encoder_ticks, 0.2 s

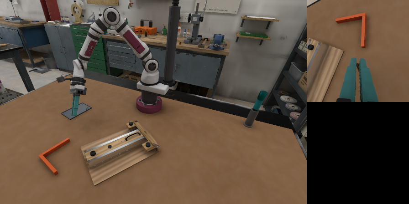R joints 51 33 115 56 45 81, 371 -236 117, 59 20 -78, -23 -89 -40, 6. Camera 785 337 599, -78 -30 -55, -39 92 4
2633,2420,3351,2680,2565,2971,6

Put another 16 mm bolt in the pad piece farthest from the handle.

2622,2444,3387,2802,2646,2731,3
